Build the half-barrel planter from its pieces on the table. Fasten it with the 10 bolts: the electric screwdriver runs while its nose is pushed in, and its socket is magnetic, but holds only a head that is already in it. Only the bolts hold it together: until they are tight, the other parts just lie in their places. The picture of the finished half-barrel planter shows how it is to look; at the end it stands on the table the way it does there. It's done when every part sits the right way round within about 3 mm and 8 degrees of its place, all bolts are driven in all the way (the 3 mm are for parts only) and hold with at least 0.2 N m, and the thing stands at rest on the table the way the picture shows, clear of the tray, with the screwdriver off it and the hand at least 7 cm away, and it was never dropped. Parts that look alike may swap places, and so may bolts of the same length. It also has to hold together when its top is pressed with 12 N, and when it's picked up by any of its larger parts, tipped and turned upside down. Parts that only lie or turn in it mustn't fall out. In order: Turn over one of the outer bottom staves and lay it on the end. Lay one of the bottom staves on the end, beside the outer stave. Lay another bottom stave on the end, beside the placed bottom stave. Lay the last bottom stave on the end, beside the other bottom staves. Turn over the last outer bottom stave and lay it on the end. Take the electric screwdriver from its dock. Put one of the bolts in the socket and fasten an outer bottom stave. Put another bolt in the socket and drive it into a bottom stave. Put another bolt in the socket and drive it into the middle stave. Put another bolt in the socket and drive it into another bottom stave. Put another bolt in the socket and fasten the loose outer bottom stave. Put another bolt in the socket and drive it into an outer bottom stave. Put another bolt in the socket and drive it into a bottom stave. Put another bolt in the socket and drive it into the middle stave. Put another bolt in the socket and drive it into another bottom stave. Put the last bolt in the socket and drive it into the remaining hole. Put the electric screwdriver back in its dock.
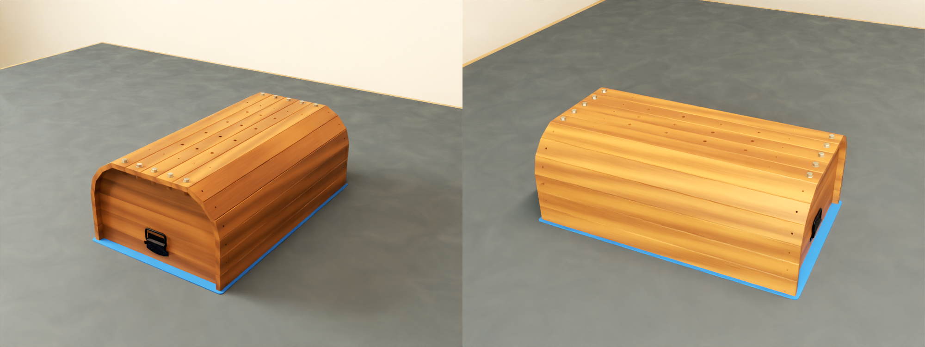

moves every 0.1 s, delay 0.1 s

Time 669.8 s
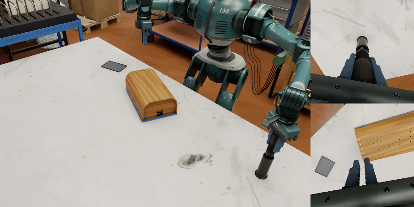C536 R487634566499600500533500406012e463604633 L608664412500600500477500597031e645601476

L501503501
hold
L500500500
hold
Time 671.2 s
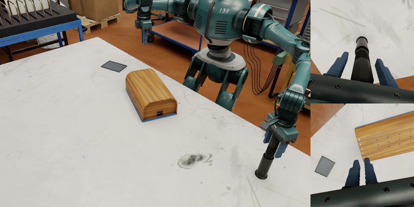C536 R487634566499600500533500406012e463604633 L608666412500600500477500597062e646602476

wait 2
L500499500
L500495500
L500488499
L500478500
L500470500
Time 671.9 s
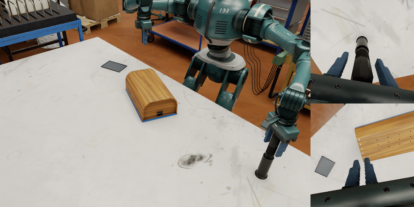C536 R487634566499600500533500406012e463604633 L608665412500600500478500597062e646601476

L500463500
L500460500
L499462499
L500469499
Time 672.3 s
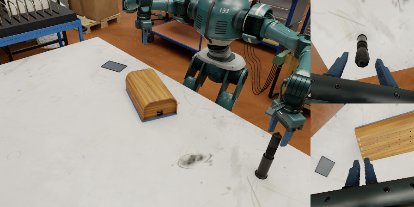C536 R487634566499600500533500406012e463604633 L608652412500600500477500597062e646596476

L500478500
L501487500
L501494500
hold
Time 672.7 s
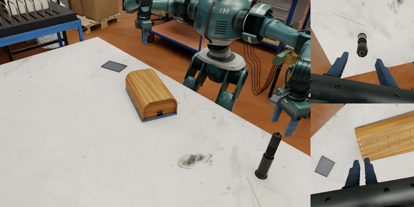C536 R487634566499600500533500406012e463604633 L608639412500600500478500597062e645593476

hold
hold
hold
hold
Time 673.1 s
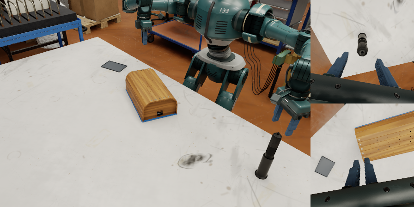C536 R487634566499600500533500406012e463604633 L608639412500600500477500597062e645593476

hold
hold
hold
hold
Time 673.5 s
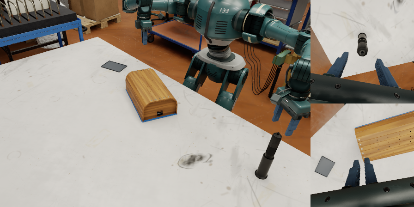C536 R487634566499600500533500406012e463604633 L608639412500600500477500597062e645593476

done
